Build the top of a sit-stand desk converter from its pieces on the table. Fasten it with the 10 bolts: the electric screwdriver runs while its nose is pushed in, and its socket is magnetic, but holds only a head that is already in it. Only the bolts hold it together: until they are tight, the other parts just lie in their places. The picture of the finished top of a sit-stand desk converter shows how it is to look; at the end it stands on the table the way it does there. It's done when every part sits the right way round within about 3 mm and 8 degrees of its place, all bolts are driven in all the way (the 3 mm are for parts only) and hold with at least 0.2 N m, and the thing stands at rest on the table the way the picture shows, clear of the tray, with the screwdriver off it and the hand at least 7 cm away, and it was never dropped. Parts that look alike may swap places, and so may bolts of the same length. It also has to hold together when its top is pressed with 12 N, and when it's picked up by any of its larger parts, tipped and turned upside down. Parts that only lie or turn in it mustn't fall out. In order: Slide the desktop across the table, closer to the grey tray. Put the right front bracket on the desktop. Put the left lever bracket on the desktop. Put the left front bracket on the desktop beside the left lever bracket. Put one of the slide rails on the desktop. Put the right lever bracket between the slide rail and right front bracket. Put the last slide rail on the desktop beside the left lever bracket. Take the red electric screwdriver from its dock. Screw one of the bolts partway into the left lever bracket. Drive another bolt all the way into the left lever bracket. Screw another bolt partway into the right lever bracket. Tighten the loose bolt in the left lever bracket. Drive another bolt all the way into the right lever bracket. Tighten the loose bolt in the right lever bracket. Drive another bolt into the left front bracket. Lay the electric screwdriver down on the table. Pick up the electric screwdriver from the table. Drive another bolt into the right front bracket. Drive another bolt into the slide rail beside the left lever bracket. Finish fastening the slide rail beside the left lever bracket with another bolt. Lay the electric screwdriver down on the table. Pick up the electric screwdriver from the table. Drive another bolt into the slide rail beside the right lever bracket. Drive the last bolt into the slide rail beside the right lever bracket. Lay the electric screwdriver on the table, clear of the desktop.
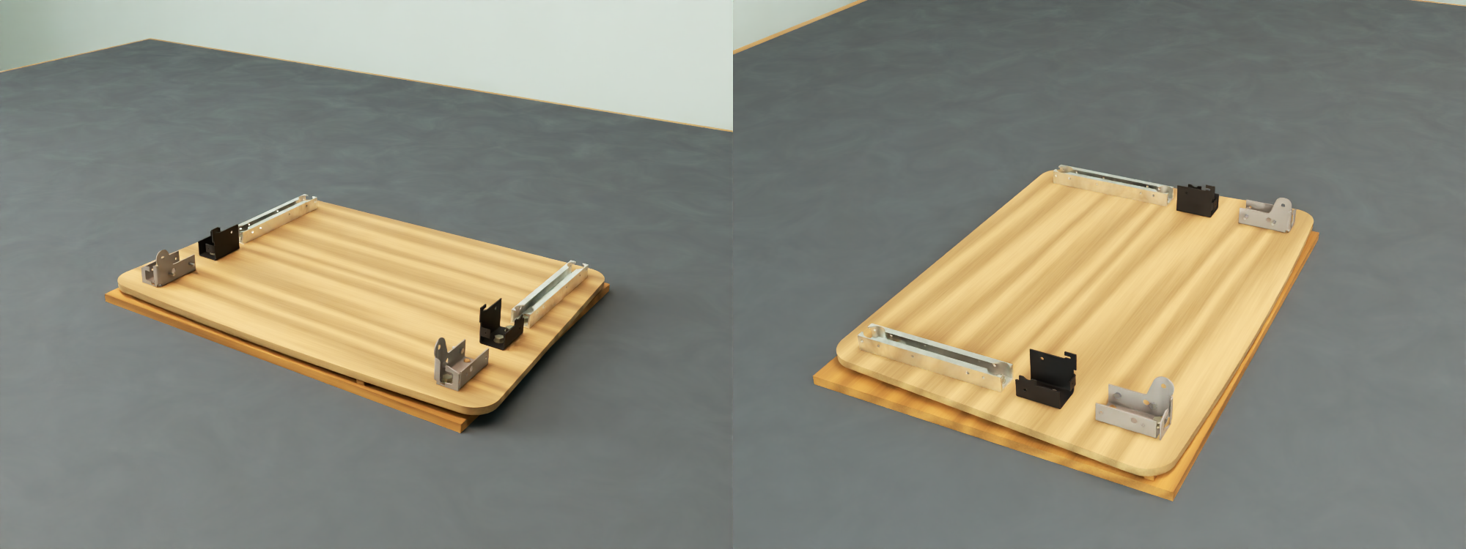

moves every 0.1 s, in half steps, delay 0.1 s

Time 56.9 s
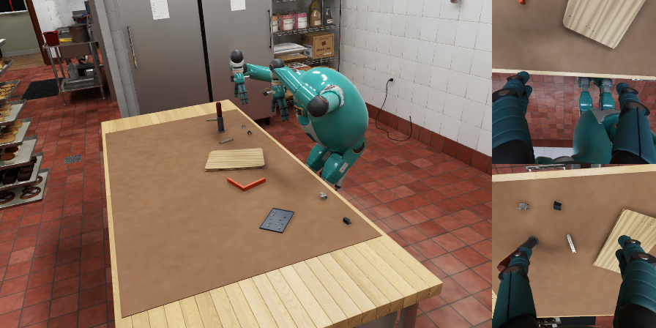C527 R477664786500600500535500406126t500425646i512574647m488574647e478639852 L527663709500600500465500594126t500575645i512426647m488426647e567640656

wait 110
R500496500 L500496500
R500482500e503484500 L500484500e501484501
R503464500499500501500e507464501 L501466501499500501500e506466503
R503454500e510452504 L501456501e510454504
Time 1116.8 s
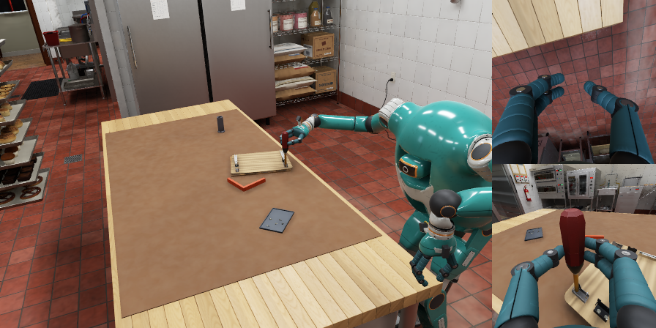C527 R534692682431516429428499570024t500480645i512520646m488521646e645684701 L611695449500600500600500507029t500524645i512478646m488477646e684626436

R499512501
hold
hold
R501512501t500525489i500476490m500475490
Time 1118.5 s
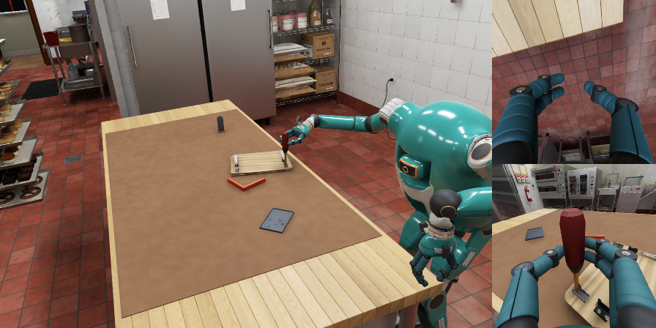C527 R533691682432516428427500568024t500480645i512521646m488521646e644684701 L611695449500600500600500507029t500524645i512478646m488477646e684626436

R500498500500496500500t500522491i500481493
R500496500
R500496500i500482493
R501494501500498500500m500482493
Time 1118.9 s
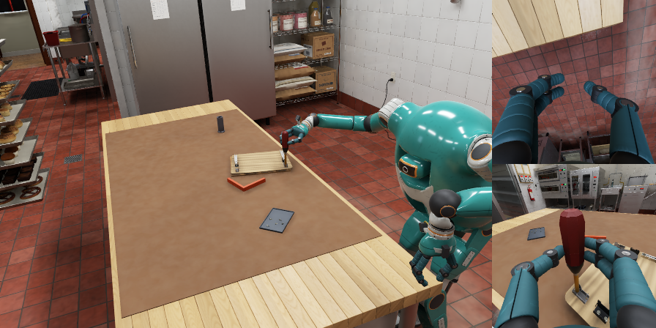C527 R533691682434516427426500567024t500479645i512521646m488521646e644683702 L611695449500600500600500507029t500524645i512478646m488477646e684626436

R501492501500496500500
R500492500500496500500t500522491
R497496500500496500500
R499498501500496500500
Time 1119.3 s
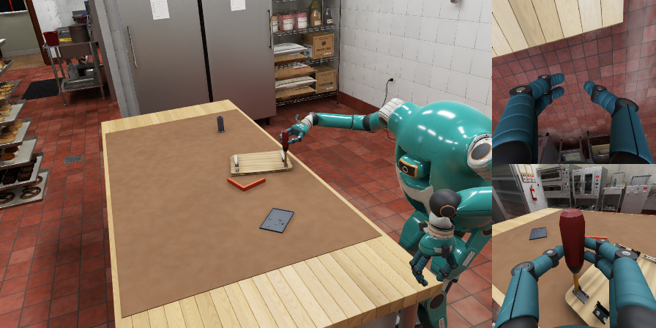C527 R533690682436516425424500565024t500479645i512520646m488521646e642683702 L611695449500600500600500507029t500524645i512478646m488477646e684626436

R499498501500496500500
R500498500500496500500
R500496500m500483494
R500488500500502500500
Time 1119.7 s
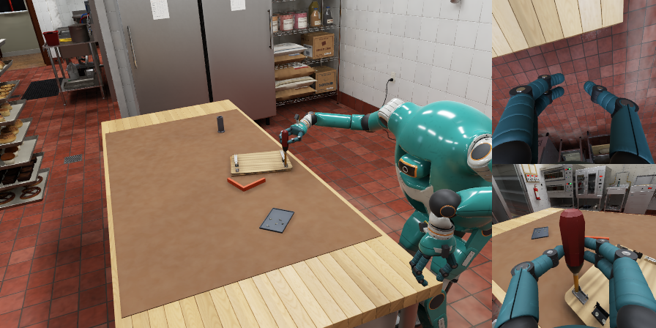C527 R533689682438517423422500563024t500479645i512520646m488521646e640682702 L611695449500600500600500507029t500524645i512478646m488477646e684626436

R501482499500504500500
R501480499i500483494
R501484499
R500490500
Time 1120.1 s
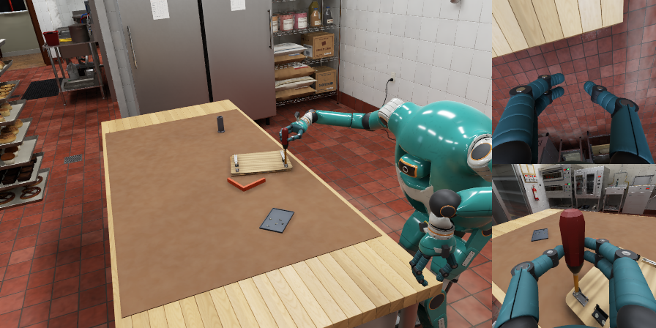C527 R533686682437517424423500564024t500479645i512520646m488521646e642681703 L611695449500600500600500507029t500524645i512478646m488477646e684626436

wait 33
Rt500522490
hold
hold
hold
hold
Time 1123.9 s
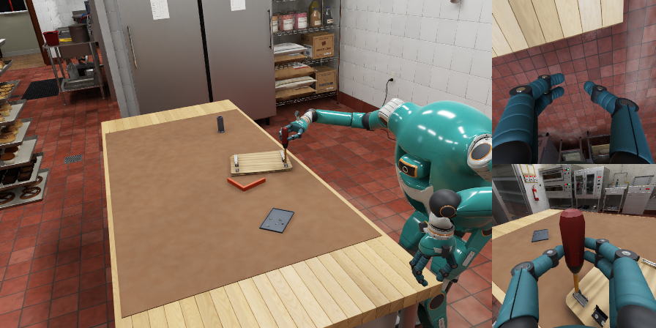C527 R533685682437517424423500564024t500479645i512521646m488521646e642680703 L611695449500600500600500507029t500524645i512478646m488477646e684626436

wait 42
R501490499
R500470497
R496458482500496500500
R493464445504486499500e480474511
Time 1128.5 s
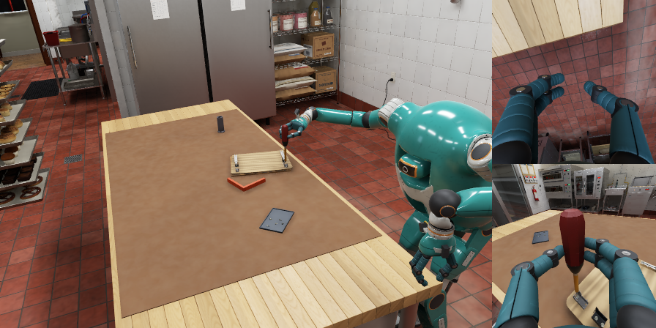C527 R533680680438517424423500563024t500479645i512521646m488521646e641678704 L611695449500600500600500507029t500524645i512478646m488477646e684626436

R488478415506478497500
R484490400506474497500
R483496395504472499500e445488499
R483498395504472499500
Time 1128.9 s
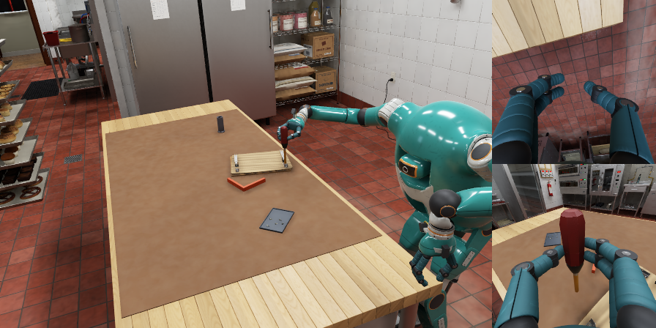C527 R530678659453521414412499548024t500479645i512521646m488521646e632675705 L611695449500600500600500507029t500524645i512478646m488477646e684626436

R484498397507472499500
R484500397507472499500
R484500394506472497500
R483498395506474497500e421480481
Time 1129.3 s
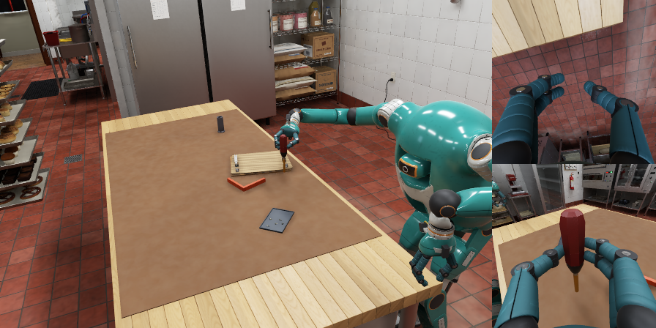C527 R527678636473526407404499528024t500479645i512521646m488521646e616672702 L611695449500600500600500507029t500524645i512478646m488477646e684626436

R484498397507474499500
R485498395507474499500
R487498400508474497500
R494500415517476497500
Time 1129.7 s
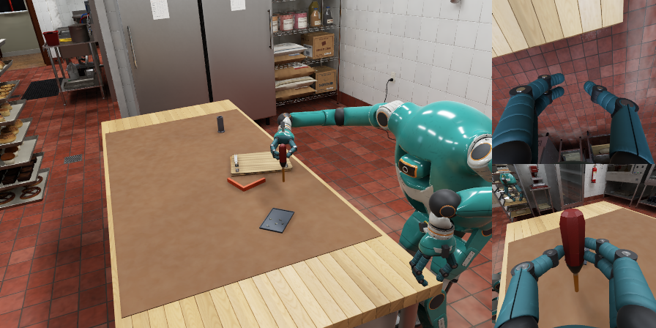C527 R524678613492531405400500508024t500479645i512521646m488521646e598669695 L611695449500600500600500507029t500524645i512478646m488477646e684626436

R503502435525482500500
R510502459531488500500
R513506476533490501500
R513508484534492503500
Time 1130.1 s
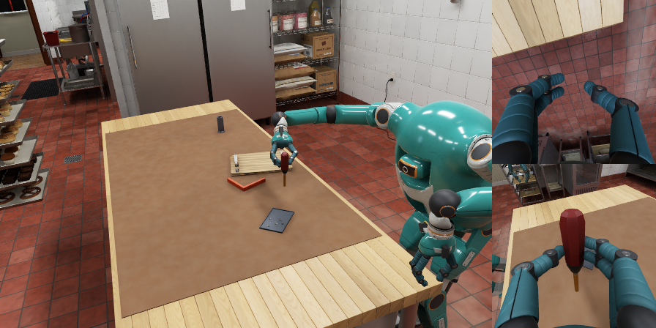C527 R526680603503551414400500496024t500479645i512521646m488521646e588661690 L611695449500600500600500507029t500524645i512478646m488477646e684626436

R511512489534492503500
R510514493534492503500
R507518496534492503500
R504518499534492503500
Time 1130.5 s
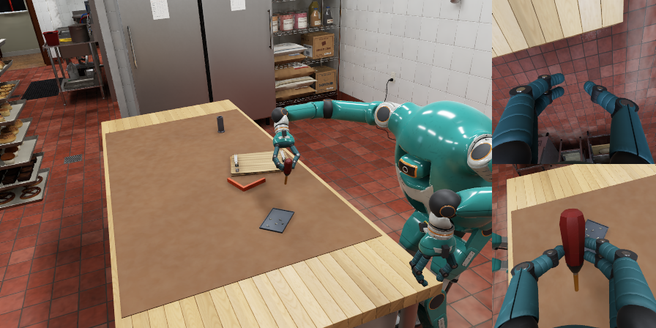C527 R528684602507572431401500490024t500479645i512521646m488521646e583654687 L611695449500600500600500507029t500524645i512478646m488477646e684626436

R503520500533490504500
R501524501534490505500
R499528504534492505500
R497528506534492505500
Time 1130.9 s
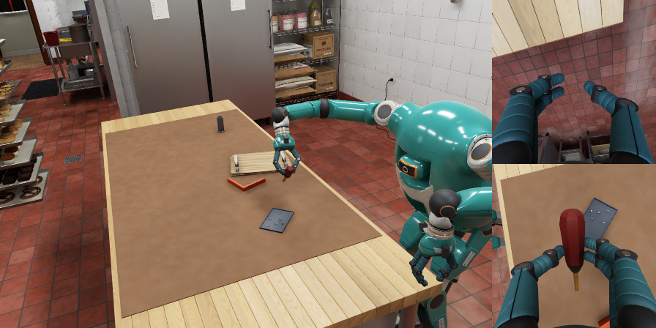C527 R528690603508587452401500483024t500479645i512521646m488521646e577652682 L611695449500600500600500507029t500524645i512478646m488477646e684626436

R494530509534490508500
R492532511534490508500
R490534510534492508500
R487534510534492508500
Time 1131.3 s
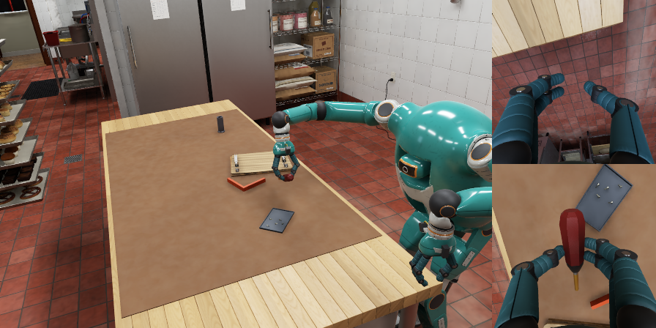C527 R527698605505597476403499476024t500479645i512521646m488521646e572653675 L611695449500600500600500507029t500524645i512478646m488477646e684626436

R486534511534490508500i500484495
R483534511534490511500
R480532511533492513500
R477534511531492511500i500483494m500482493
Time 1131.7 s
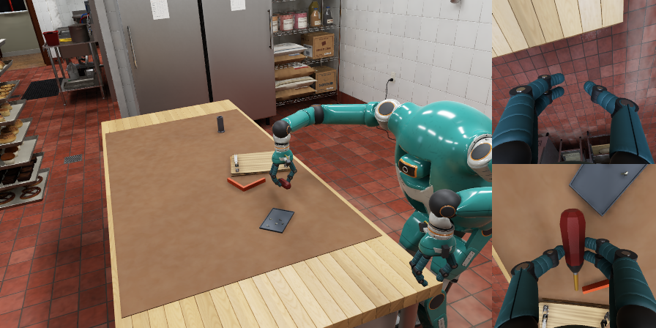C527 R523706608498600502405499469024t500479645i512521646m488521646e567655668 L611695449500600500600500507029t500524645i512478646m488477646e684626436

R480540509527494510500e483508469
R490550504517496506500
R497552503
R499542501
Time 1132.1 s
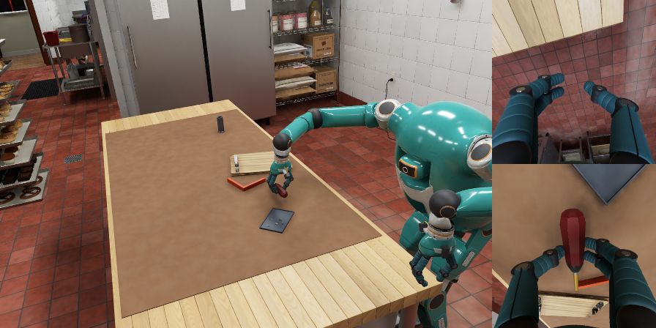C527 R520716610494599515406499466024t500479645i512521646m488521646e565658663 L611695449500600500600500507029t500524645i512478646m488477646e684626437

R500526500
hold
hold
hold
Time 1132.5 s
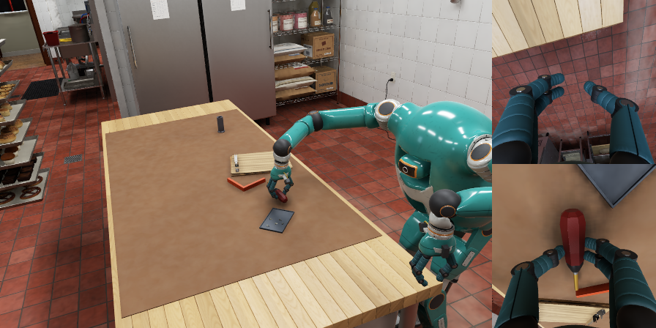C527 R520720610494599515406499466024t500479645i512521646m488521646e565660663 L611695449500600500600500507029t500524645i512478646m488477646e684626437

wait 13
R500502500503500500500
R500506500507500501500
R500508497
R500506497503500500500
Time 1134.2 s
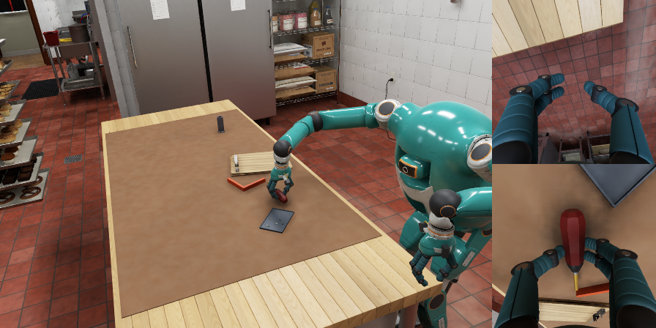C527 R520721610494598518406500466024t500479645i512521646m488521646e565660662 L611695449500600500600500507029t500524645i512478646m488477646e684626437

R500504500
hold
R500502500
R500502500
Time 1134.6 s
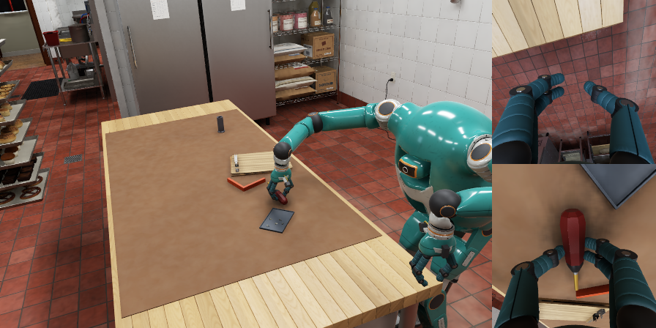C527 R520722610494598518406500466024t500479645i512521646m488521646e565661662 L611695449500600500600500507029t500524645i512478646m488477646e684626437

R500502500
R500502500
hold
R500498500
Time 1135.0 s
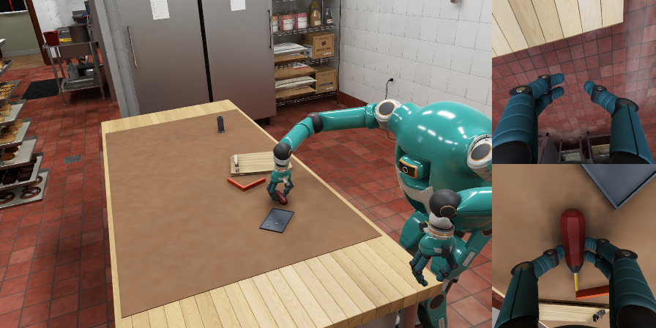C527 R520722610494598518406500466024t500479645i512521646m488521646e565661661 L611695449500600500600500507029t500524645i512478646m488477646e684626437

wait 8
R500500500t500512496i500490498m500490497
Rt500501500i500499500m500499500
Rt500499500i500501500m500501500
Rt500498500i500503500m500503500
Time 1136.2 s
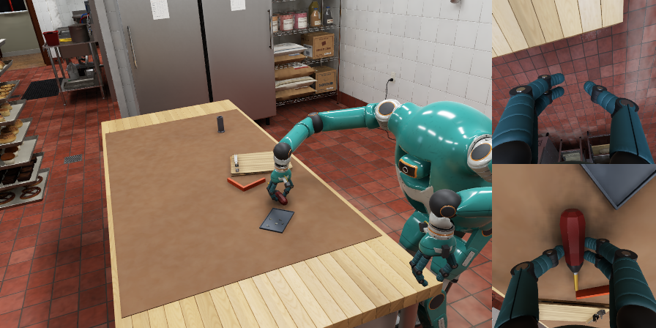C527 R519722610494598518406500466028t500477645i512522647m488522647e565661661 L611695449500600500600500507029t500524645i512478646m488477646e684626437

Rt500497500i500504500m500504500
Rt500493500i500507500m500507500
Rt500492500
Rt500495500
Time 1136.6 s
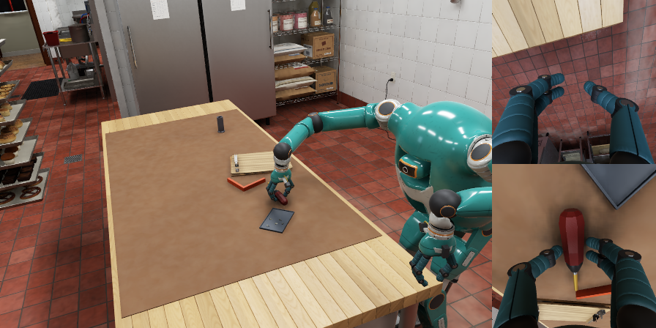C527 R519722610494598518406500466040t500471646i512528647m488528647e565661661 L611695449500600500600500507029t500524645i512478646m488477646e684626437

hold
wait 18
R501500501497500500500
R500502506492500497500
R497504508484500496500
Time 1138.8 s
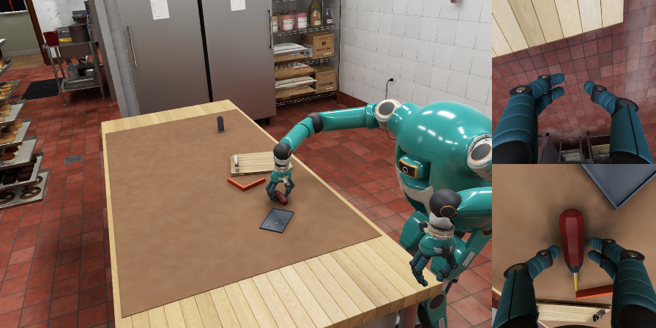C527 R520722610494598517406500466043t500469646i512530647m488530647e565661663 L611695449500600500600500507029t500524645i512478646m488477646e684626437

R496504510480500494500
R497504508482500493500
R497502508483502494500
R499502504489502497500
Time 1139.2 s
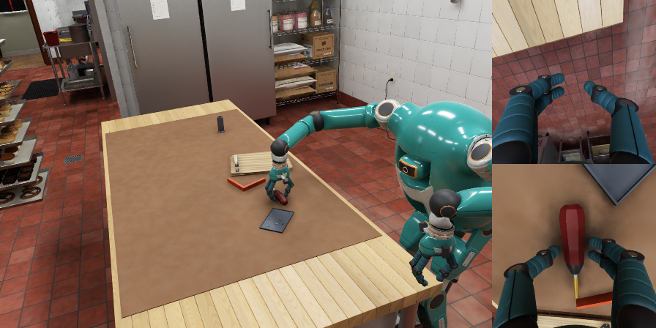C527 R519723612498600503406500466043t500469646i512530647m488530647e568661668 L611695449500600500600500507029t500524645i512478646m488477646e684626437

R500500503496500499500
hold
hold
hold
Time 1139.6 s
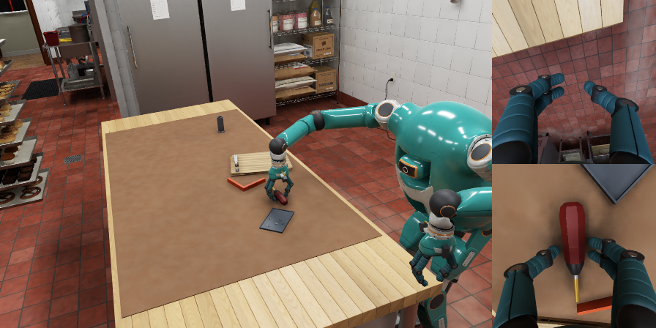C527 R519723612499600500406499467043t500469646i512530647m488530647e568661669 L611695449500600500600500507029t500524645i512478646m488477646e684626437

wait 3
Rt500505500i500495500m500494500
hold
Rt500505500i500495500
Rt500505500i500495500m500494500
Rt500505500i500495500m500495500
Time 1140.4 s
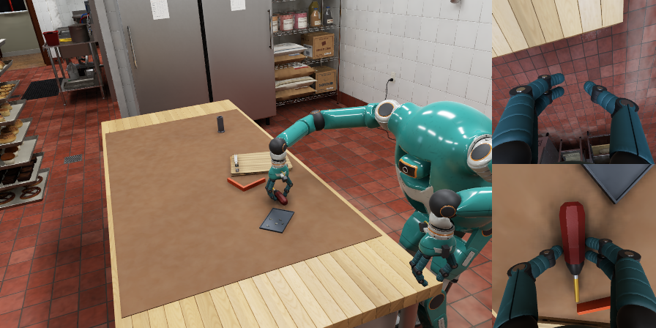C527 R519723612499600500406499467031t500475645i512524647m488523647e568661669 L611695449500600500600500507029t500524645i512478646m488477646e684626437

Rt500505500i500495500m500494500
Rt500501500i500499500m500499500
Rt500509497i500494498m500492497
Rt500517493i500487495m500486494
Rt500523489i500482493m500481492
Rt500522490
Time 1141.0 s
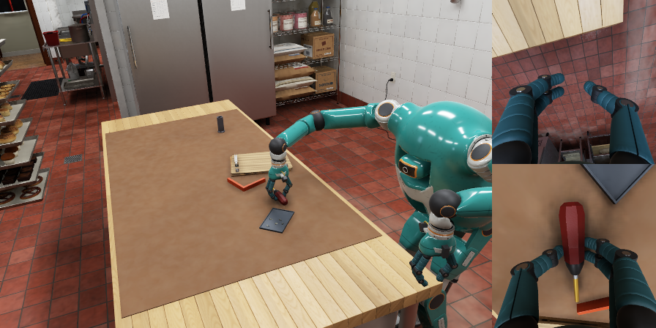C527 R519723612499600500406499467025t500479645i512521646m488521646e568661669 L611695449500600500600500507029t500524645i512478646m488477646e684626437

Rt500522491i500482494
Rm500481493
hold
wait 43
R500486500
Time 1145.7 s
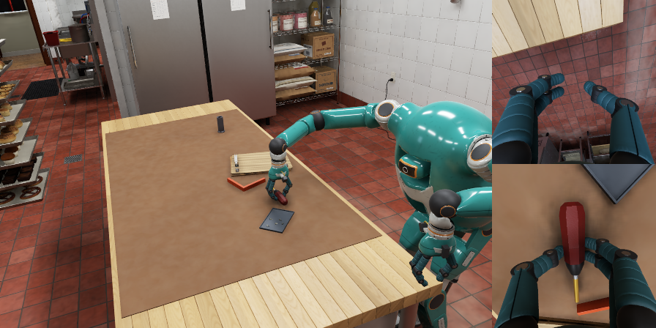C527 R519723612499600500406499467024t500479645i512521646m488521646e568661669 L611695449500600500600500507029t500524645i512478646m488477646e684626437

R500466500
R499442493500504500500
R497422483500510500500
R493434456500528500500
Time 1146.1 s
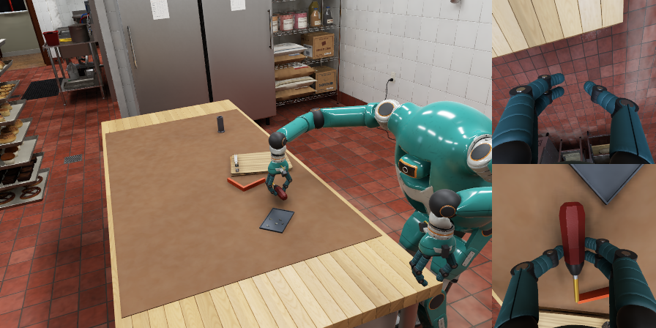C527 R519712611499600500405499470024t500479645i512521646m488521646e567657668 L611695449500600500600500507029t500524645i512478646m488477646e684626437

R485468424500548497500
R481496403499558496500
R480500398496558499500
R481498400490552501500
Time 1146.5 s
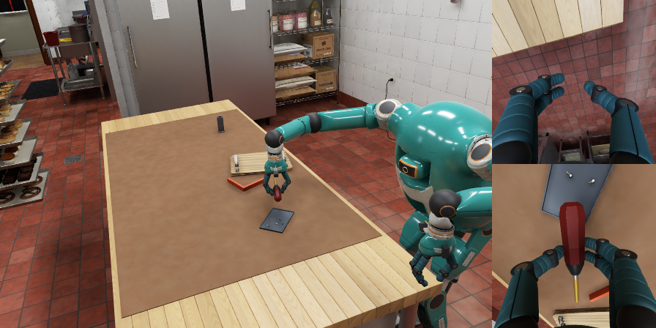C527 R515709591501600498400501509024t500479645i512521646m488521646e560660651 L611695449500600500600500507029t500524645i512478646m488477646e684626436

R481496403489548503500e483506429
R477494404486546503500i500482493
R468490404486544506500
R467486405486540506500
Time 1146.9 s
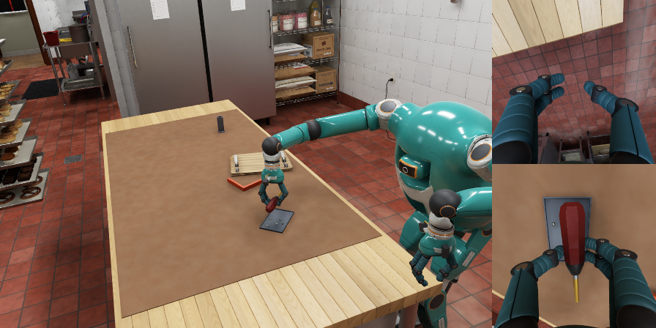C527 R509708570497599489410502543024t500479645i512521646m488521646e557661635 L611695449500600500600500507029t500524645i512478646m488477646e684626436

R467484408486534506500
R467484408486522509500
R468484407487510510500
R471486407487502510500
